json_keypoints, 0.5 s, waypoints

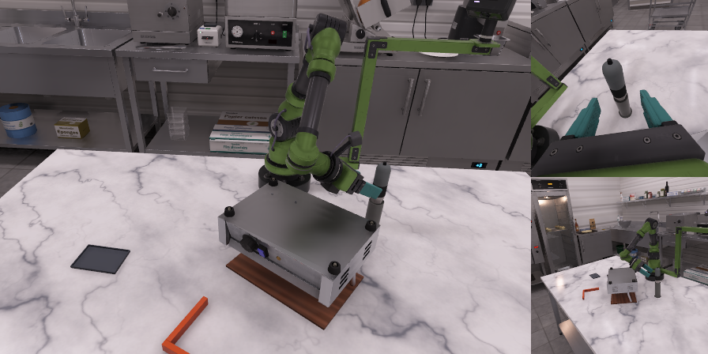R 252 191 181, -42 74 -53, 87 49 -1, 70. Camera 1017 -8 666, -85 -4 -53, -6 100 2
{"arm": {"points": [302.7, 103.3, 244.7, 212.9, 169.3, 181.4, 291.6, 213.7, 180.5]}}

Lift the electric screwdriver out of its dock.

{"arm": {"points": [298.7, 109.6, 240.8, 208.8, 175.1, 177.1, 287.0, 220.2, 176.9]}}
